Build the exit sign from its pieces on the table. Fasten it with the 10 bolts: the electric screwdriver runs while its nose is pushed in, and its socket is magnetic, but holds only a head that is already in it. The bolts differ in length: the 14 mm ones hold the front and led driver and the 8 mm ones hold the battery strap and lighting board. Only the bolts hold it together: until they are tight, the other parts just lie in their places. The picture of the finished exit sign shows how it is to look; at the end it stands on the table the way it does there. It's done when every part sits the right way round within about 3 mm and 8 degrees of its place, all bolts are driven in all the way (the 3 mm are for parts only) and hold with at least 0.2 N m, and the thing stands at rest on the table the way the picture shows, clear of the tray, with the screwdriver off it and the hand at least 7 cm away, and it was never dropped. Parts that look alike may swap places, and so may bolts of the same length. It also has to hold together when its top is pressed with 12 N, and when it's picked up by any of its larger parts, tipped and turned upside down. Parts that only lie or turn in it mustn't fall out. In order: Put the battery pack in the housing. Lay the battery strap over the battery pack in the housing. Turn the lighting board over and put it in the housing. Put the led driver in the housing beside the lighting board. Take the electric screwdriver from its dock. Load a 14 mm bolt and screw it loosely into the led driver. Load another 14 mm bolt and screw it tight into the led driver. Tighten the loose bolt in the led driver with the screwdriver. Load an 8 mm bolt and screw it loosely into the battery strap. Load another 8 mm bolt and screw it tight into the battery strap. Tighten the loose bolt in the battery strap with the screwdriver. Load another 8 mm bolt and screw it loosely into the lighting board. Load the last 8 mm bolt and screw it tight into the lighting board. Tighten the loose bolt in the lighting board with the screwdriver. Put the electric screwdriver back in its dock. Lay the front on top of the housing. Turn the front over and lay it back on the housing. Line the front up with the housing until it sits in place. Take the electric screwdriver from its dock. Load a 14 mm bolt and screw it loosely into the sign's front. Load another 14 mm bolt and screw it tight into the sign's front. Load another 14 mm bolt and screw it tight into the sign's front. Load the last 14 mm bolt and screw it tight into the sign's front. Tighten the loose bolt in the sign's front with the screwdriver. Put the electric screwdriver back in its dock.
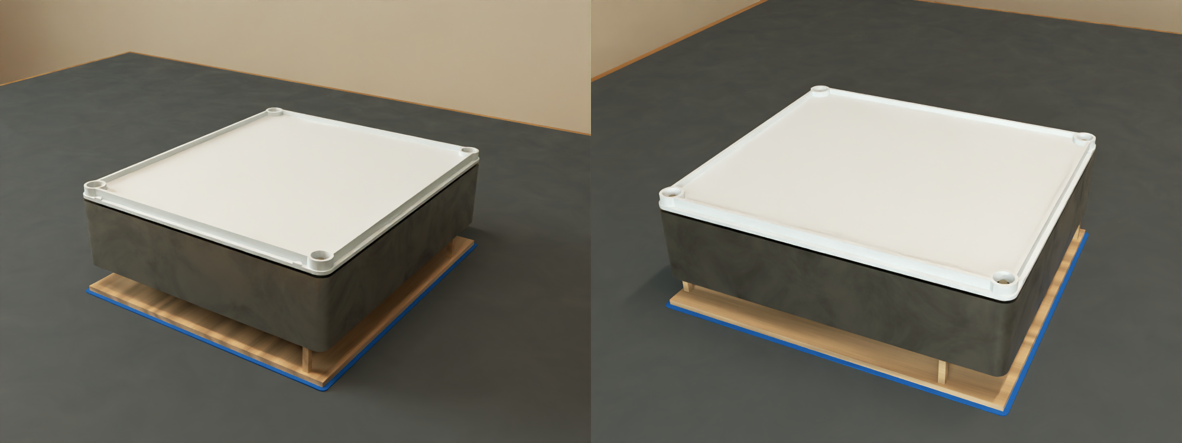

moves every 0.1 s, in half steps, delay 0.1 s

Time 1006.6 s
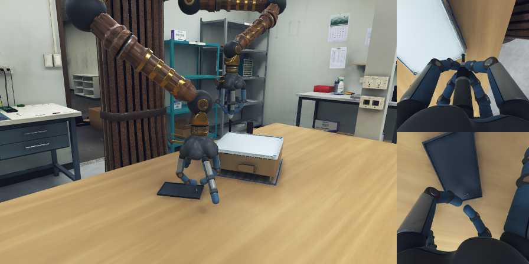C514 R503600460500600500594500534011t500485663i646500658m500515662r354500657e422464452 L541554569502600500400502499022t500520677i520498677m496478677r478503678e599423629

hold
hold
hold
hold
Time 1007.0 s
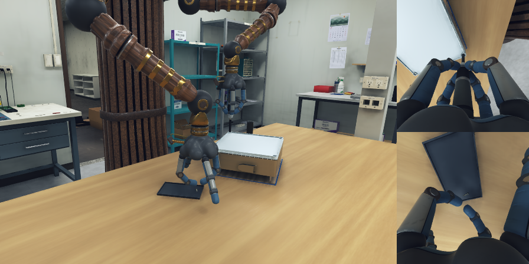C514 R503600460500600500594500534011t500485663i646500658m500515662r354500657e422464452 L541554569502600500400502499022t500520677i520498677m496478677r478503678e599423629

hold
hold
hold
hold
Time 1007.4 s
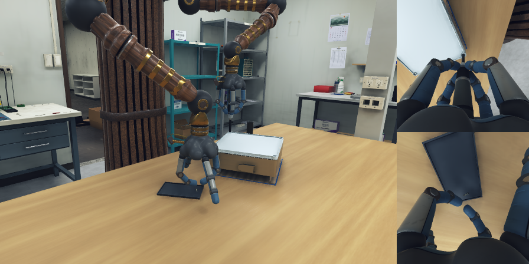C514 R503600460500600500594500534011t500485663i646500658m500515662r354500657e422464452 L541554569502600500400502499022t500520677i519496677m495478677r478504678e599423629

Li468505477r536495476
hold
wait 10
L500520502t500488494i482502490m503518490r519498490
Lt500501500i499500500m500501500r501500500
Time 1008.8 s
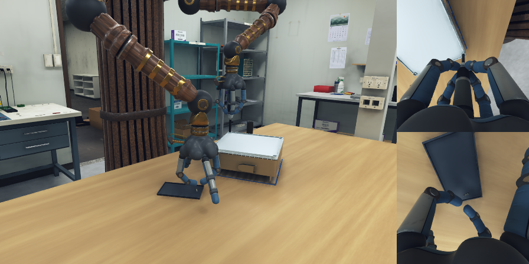C514 R503600460500600500594500534011t500485663i646500658m500515662r354500657e422464452 L541554569502600500400502499022t500520677i519496677m495478677r478504678e599423629

L499520504i501500500m500499500r499500500
Lt500501500i501500500m500499500r499500500
Lt500502500i502500500m501498500r499500500
L499520504t500502500i502500500m501498500r498500500
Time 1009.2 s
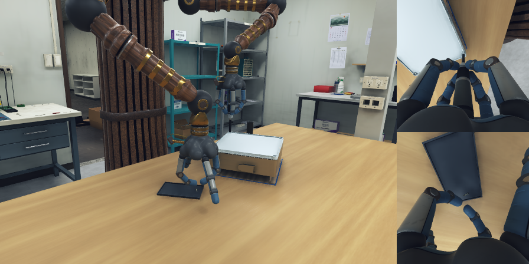C514 R503600460500600500594500534011t500485663i646500658m500515662r354500657e422464452 L541554569502600500400502499026t500522678i521496677m494476678r475504678e599423629

Lt500506500i508502500m503494500r495498500
Lt500506501i508503501m504494501r494497500
Lm504496501r496497500
Li503502501
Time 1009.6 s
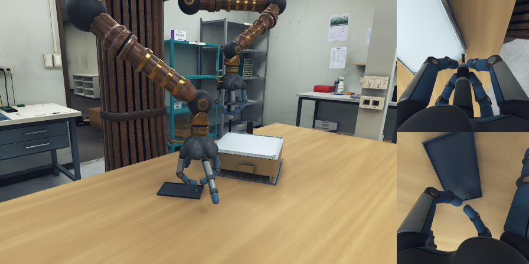C514 R503600460500600500594500534011t500485663i646500658m500515662r354500657e422464452 L541554569502600500400502499037t500528678i527498677m497471678r471502678e599423629

Lt500495501i496501501m502504501r506499501
Lt500489500i489501500m501510500r511499500
Lt500488500i488501500m500512500r512499500
Lt500497499i494501499m500507499r506500499
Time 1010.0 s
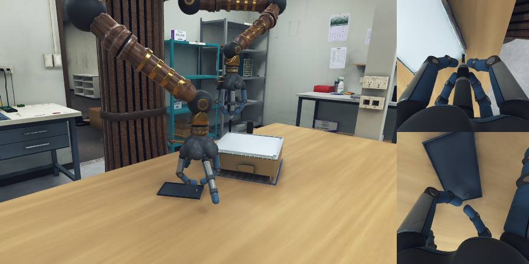C514 R503600460500600500594500534011t500485663i646500658m500515662r354500657e422464452 L541554569502600500400502499031t500524679i526499679m500473679r474500679e599423629

Lt500492494i489500492m500513492r514500491
Lt500483487i476500482m500526481r528500481
Lt500475483i467500475m500535474r537499473
Lt500476485
Lt500477485r535499475
Li469500477
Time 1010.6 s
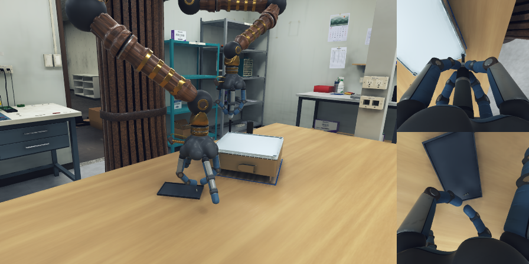C514 R503600460500600500594500534011t500485663i646500658m500515662r354500657e422464452 L541555569502600500400502499023t500520677i520500677m501478678r477501678e599423629

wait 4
L500516502
L500514502
L500508502e500514502
Re504502503 L500504502
L498496502
L498494502
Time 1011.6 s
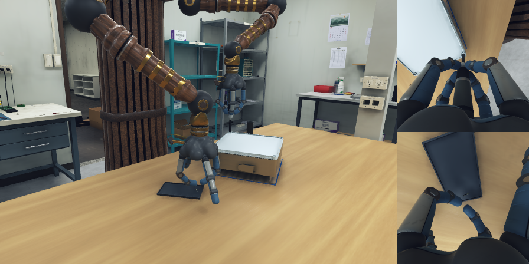C514 R503599460500600500594500534011t500485663i646500658m500515662r354500657e421464451 L541554569502600500400502499023t500520678i520501677m501478678r477501679e599423630

L498490502
L500482502
L500476502
L498476502
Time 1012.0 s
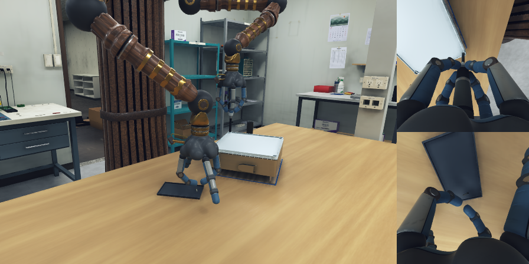C514 R503600460500600500594500534011t500485663i646500658m500515662r354500657e422464452 L541551569502600500400502499023t500520677i520500677m501478678r477501678e599421630

L498480502
L498484502
hold
hold
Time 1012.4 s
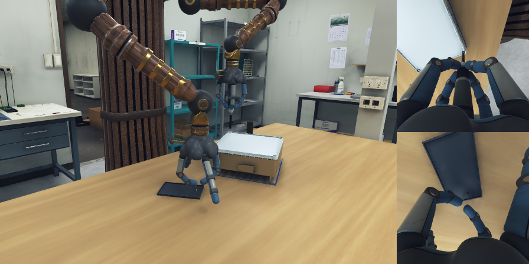C514 R503600460500600500594500534011t500485663i646500658m500515662r354500657e422464452 L541547569502600500400502499023t500520677i520501677m501478678r477501678e599418631

Lm499534476
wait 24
Li469499477
hold
hold
hold
hold
hold
hold
hold
hold
hold
hold
hold
hold
hold
hold
hold
hold
hold
R497502504
R495506507
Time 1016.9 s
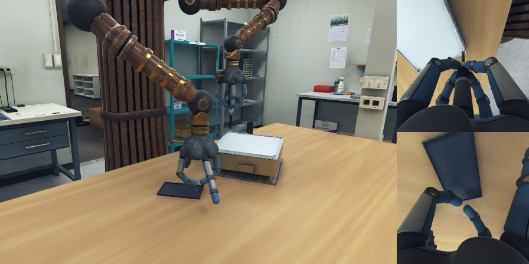C514 R503600460500600500594500534011t500485663i646500658m500515662r354500657e422464452 L541548569502600500400502499023t500520677i520500677m501478678r477501678e599418631

R494514513
R493518519
R493520519
R494518517
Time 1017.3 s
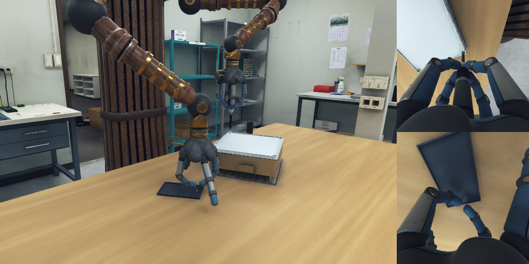C514 R502603462500600500594500534011t500485663i646500658m500515662r354500657e422466453 L541548569502600500400502499023t500520677i520500677m501478678r477501678e599418631

R496514512
R497508504
R498504500
R498502502
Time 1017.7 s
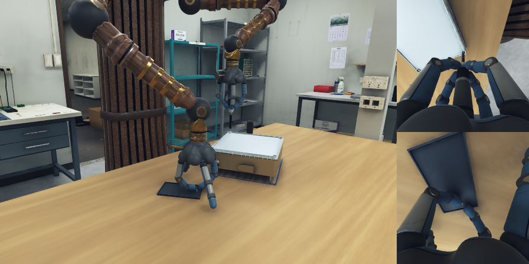C514 R502606465500600500594500534011t500485663i646500658m500515662r354500657e422469454 L541548569502600500400502499023t500520677i520500677m501478678r477501678e599418631

hold
Rt500505500m500496501
Rm500496501
Rt500505500m500496501
R498500500t500505500m500495500
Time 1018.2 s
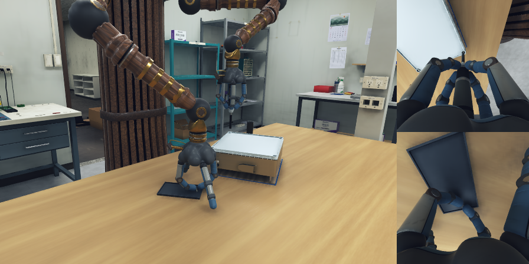C514 R502607465500600500594500534004t500488663i646500658m500512663r354500657e422469454 L541548569502600500400502499023t500520677i520500677m501478678r477501678e599418631

Rt500505500m500495500
Rt500500499i499500501m500498499r501500501
R498500502t500501497i494500505m499497496r505500504
R498498502i492500506r506500505
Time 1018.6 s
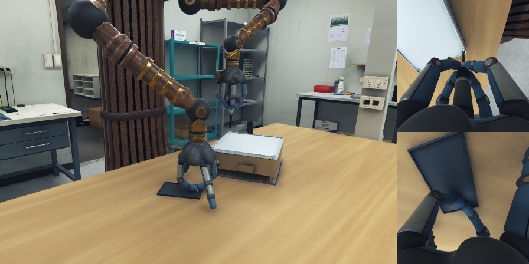C514 R502607464500600500594500534000t500491664i646500658m500510664r354500658e422469454 L541548569502600500400502499023t500520677i520500677m501478678r477501678e599418631

R498492502i492500506r507500505
R498486500t500501499i493500505m501497498r506500505 L498496502
R498484500i495500504r505500504
R498484500i495500504r504500503
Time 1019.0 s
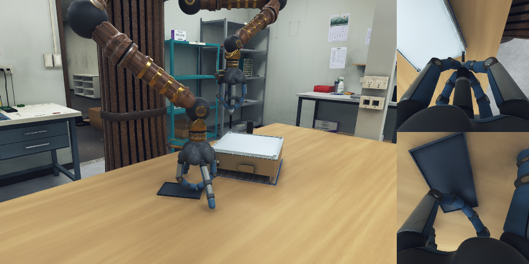C514 R501605465500600500594500534000t500490662i637500664m500510662r362500663e421468454 L541548569502600500400502499023t500520677i520500677m501478678r477501678e599418631

R500488502i496500503r506500504
hold
Ri498500501m500498498
hold
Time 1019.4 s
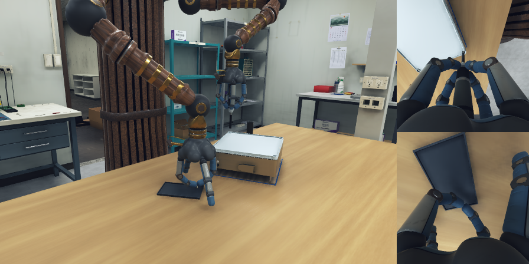C514 R502603464500600500594500534000t500490662i632500668m500510663r368500668e421467453 L541548569502600500400502499023t500520677i520500677m501478678r477501678e599418631

Rt500502499r501500501
hold
Rm500497498
hold
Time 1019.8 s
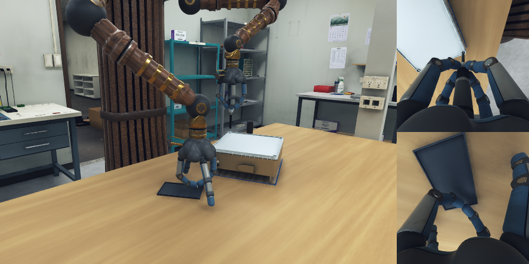C514 R502603464500600500594500534000t500491662i631500669m500510662r369500669e421467453 L541548569502600500400502499023t500520677i520500677m501478678r477501678e599418631

hold
hold
hold
R492500503e504498501
R483502504
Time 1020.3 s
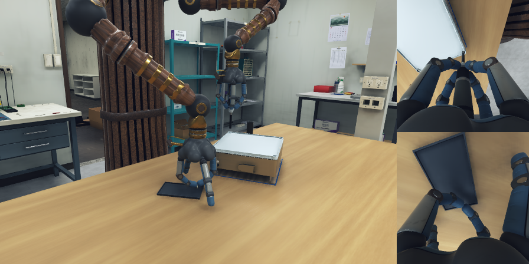C514 R502603464500600500594500534000t500491662i631500669m500510662r369500669e421467453 L541548569502600500400502499023t500520677i520500677m501478678r477501678e599418631

R477506505
R475510507
R479512507
R487512506
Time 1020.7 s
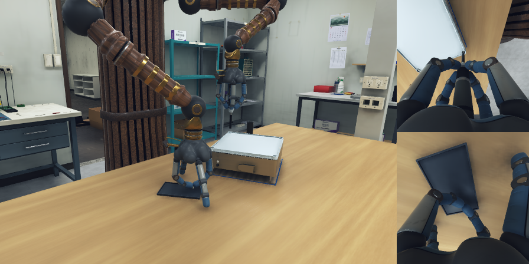C514 R497605465500600500594500534000t500491662i631500669m500510662r369500669e418467453 L541548569502600500400502499023t500520677i520500677m501478678r477501678e599418631

R493510505
Li469500477
R498502502
hold
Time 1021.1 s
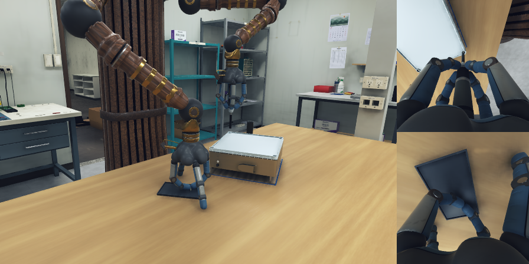C514 R496607466500600500594500534000t500491662i631500669m500510662r369500669e417468453 L541548569502600500400502499023t500520677i520500677m501478678r477501678e599417631

Lm498534476
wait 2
Rt500501499
Rm500499499
Rt500499500m500501500r500501500
